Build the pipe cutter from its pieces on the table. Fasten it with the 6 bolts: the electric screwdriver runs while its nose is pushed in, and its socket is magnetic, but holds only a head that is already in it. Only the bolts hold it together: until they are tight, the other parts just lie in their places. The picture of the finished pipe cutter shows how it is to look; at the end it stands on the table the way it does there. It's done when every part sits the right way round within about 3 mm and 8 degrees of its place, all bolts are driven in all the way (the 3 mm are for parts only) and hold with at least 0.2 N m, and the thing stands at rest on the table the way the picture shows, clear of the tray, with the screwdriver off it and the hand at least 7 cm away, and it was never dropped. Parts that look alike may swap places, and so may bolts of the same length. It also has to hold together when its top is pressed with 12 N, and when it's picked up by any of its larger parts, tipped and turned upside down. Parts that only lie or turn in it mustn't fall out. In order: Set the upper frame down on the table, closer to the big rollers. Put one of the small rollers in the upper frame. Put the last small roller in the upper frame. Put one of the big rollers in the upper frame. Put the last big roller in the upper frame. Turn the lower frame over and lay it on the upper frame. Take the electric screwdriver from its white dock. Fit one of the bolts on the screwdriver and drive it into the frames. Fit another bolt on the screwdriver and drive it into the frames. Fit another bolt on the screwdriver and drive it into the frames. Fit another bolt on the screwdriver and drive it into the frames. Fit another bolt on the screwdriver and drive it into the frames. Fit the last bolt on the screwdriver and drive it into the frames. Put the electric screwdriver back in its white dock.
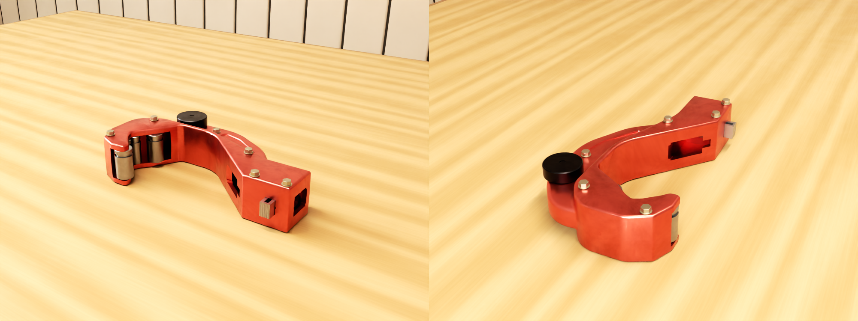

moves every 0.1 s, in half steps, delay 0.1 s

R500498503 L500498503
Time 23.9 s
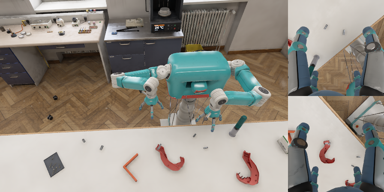C549 R505718415500600500600500504126t500427623i572500623m500572623r428500623e451691455 L593723393500600500400500495126t500573623i573500623m500427623r427500623e660689411

hold
hold
L500496500
R500496500
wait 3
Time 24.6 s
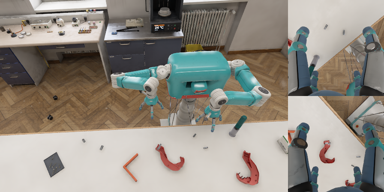C549 R505718415500600500600500504126t500427623i572500623m500572623r428500623e451691455 L593723393500600500400500495126t500573623i573500623m500427623r427500623e660689411

R500496503
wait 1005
R503500497500498500500
R506508487500496500500e504498493
R510518474500492500500e508496485
R514526461500488500500e510500474
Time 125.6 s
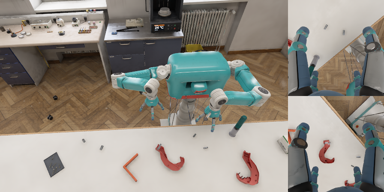C549 R506720412499600501600500506126t500427623i572500623m500572623r428500623e451691454 L593723393500600500400500495126t500573623i573500623m500427623r427500623e660689411

R519536450499484499500e515504462
R524548441499482499500
R527556435500480500500
R528556431499480501500
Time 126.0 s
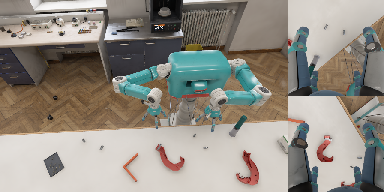C549 R510729401500600501598500518126t500427623i572500623m500572623r428500623e455693446 L593723393500600499400500495126t500573623i573500623m500427623r427500623e661688411

R528550431497478500500
R526550432497478500500
R526550432499480501500
R528550431500480500500
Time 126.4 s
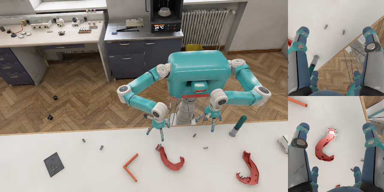C549 R516742385499600501594500534126t500427623i572500623m500572623r428500623e463703434 L593723393500600500400500495126t500573623i573500623m500427623r427500623e661688411

R529550432499480499500
R528552434497480500500
R525548439497480500500
R523544445499482499500
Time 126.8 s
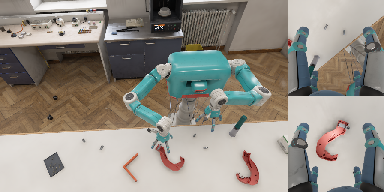C549 R522754370499600501588500548126t500427623i572500623m500572623r428500623e473710424 L593723393500600500400500495126t500573623i573500623m500427623r427500623e661688411

R519536455499486499500
R513526468499490501500
R508514483499494501500
R504504493
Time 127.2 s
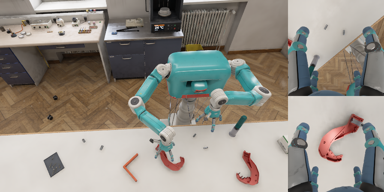C549 R526761361499600501583500556126t500427623i572500623m500572623r428500623e481714419 L593723393500600500400500495126t500573623i573500623m500427623r427500623e660688411

hold
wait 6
Ri501500499r499500499
Ri507500497r493500497
Ri512500494r488500494
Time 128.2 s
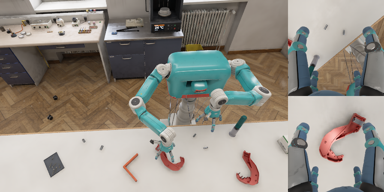C549 R526762360499600500582500557126t500427623i573500623m500572623r427500623e482714418 L593723393500600500400500495126t500573623i573500623m500427623r427500623e660688411

Ri519500489r481500489
hold
Ri511500492r489500492
Ri507500494r493500494
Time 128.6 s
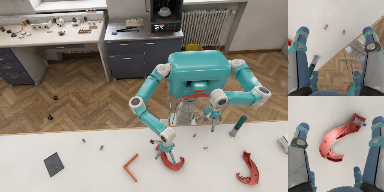C549 R526762360499600500582500557126t500427623i589500614m500572623r411500614e482714418 L593723393500600500400500495126t500573623i573500623m500427623r427500623e660688411

Rr495500496
hold
hold
hold
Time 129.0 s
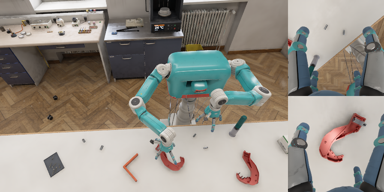C549 R526762360499600500582500557126t500427623i596500609m500572623r403500608e482714418 L593723393500600500400500495126t500573623i573500623m500427623r427500623e660688411

hold
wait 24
R501498501t500504500m500496500
R503508497t500505500m500495500
R505520491t500509500m500492500
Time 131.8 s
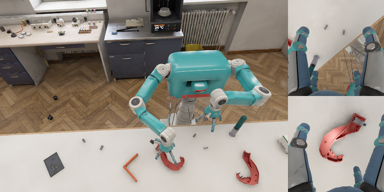C549 R526762360499600500582500557126t500430623i596500609m500570624r404500608e482714418 L593723393500600500400500495126t500573623i573500623m500427623r427500623e660688411

R505530488t500511500m500489500
R505532486t500510500m500489500
R505532486t500508500m500489500
R506532487t500505500m500489500
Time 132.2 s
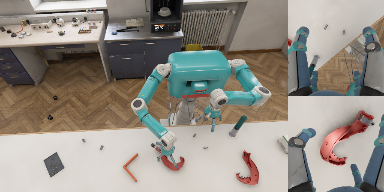C549 R527769357499600500582500557103t500442623i596500608m500558624r404500608e486717417 L593723393500600500400500495126t500573623i573500623m500427623r427500623e660688411

R506534487t500505500m500489500
R505534488499500499500t500505500m500489500
R503540494t500507500m500489500
R500546500t500508500m500489500
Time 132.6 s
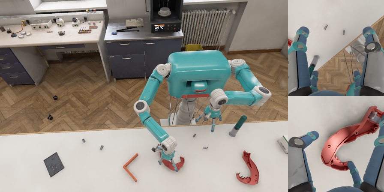C549 R528777354500600500582500557085t500448624i596500608m500546624r404500608e490720416 L593723393500600500400500495126t500573623i573500623m500427623r427500623e660688411

R501542501500500500500t500508500m500495500
R501534501t500508500m500495500
R501526501t500508500
R501522501t500503499m500492498
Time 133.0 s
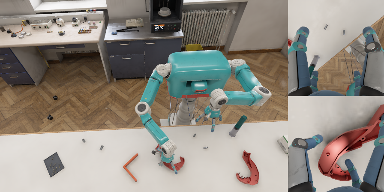C549 R528786354500600501582500557067t500458624i596500608m500538624r404500608e492724416 L593723393500600500400500495126t500573623i573500623m500427623r427500623e660688411

R500514503t500515496i498500502m500476492r502500502
Rt500525491i496500504m500464483r505500504
Rt500501501i501500500m500506502r500500499
Rm500516505r498500498
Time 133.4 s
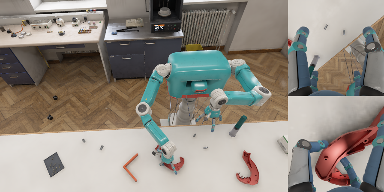C549 R529789354500600500582500557037t500471621i594500610m500521619r407500611e492726416 L593723393500600500400500495126t500573623i573500623m500427623r427500623e660688411

Rt500492503m500519505r497500497
R500496500t500496501m500510501
Rt500499500m500502500
hold
